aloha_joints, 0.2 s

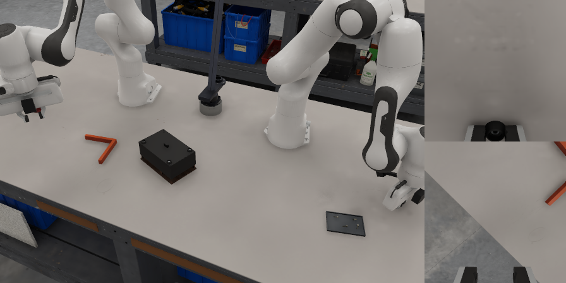R joints 5 6 -3 122 0 53 -47, 615 -336 1018, 0 0 -100, -76 65 0, 33. L joints -60 28 -4 138 7 14 -10, 255 799 773, 0 0 -100, -87 49 1, 17. Camera 1274 567 1697, -71 -31 -63, -41 91 1
[-1.050, 0.489, -0.076, 2.416, 0.129, 0.243, -0.182, 0.21, 0.091, 0.110, -0.045, 2.126, 0.004, 0.921, -0.826, 0.41]

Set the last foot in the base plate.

[-1.023, 0.435, -0.089, 2.436, 0.120, 0.277, -0.163, 0.00, 0.091, 0.110, -0.045, 2.126, 0.004, 0.921, -0.826, 0.41]
